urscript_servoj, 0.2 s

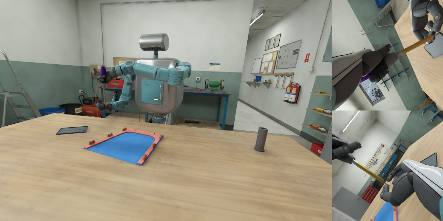R joints 2 19 -19 109 29 4 83, 513 -114 145, 49 85 19, 87 -50 0, 5, tips 17 33 106, 18 62 108, 6 44 72. L joints 90 13 -80 102 32 -43 -26, 562 -136 291, 90 -24 -37, 27 96 4, 0, tips 65 -96 79, 21 -30 76, 5 -27 63. Torso joints 250. Base. Camera 1187 598 353, -89 -40 -24, -42 91 4
servoj([0.0327, 0.3311, -0.3324, 1.9061, 0.5059, 0.0756, 1.4429]) # right
rq_move(242) # right
set_thumb([0.017, 0.033, 0.106]) # right
set_index([0.018, 0.062, 0.108]) # right
set_middle([0.006, 0.044, 0.072]) # right
servoj([1.5697, 0.2354, -1.3981, 1.7882, 0.5600, -0.7489, -0.4508]) # left
rq_move(255) # left
set_thumb([0.065, -0.096, 0.079]) # left
set_index([0.021, -0.030, 0.076]) # left
set_middle([0.005, -0.027, 0.063]) # left
set_torso([0.250])
set_base([0.000, 0.000, 0.0000])

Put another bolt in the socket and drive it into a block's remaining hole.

set_middle([0.007, 0.043, 0.074]) # right
servoj([1.5879, 0.2410, -1.3932, 1.7924, 0.5882, -0.7543, -0.4557]) # left
rq_move(254) # left
set_thumb([0.065, -0.095, 0.080]) # left
set_index([0.022, -0.030, 0.067]) # left
set_middle([0.006, -0.032, 0.057]) # left
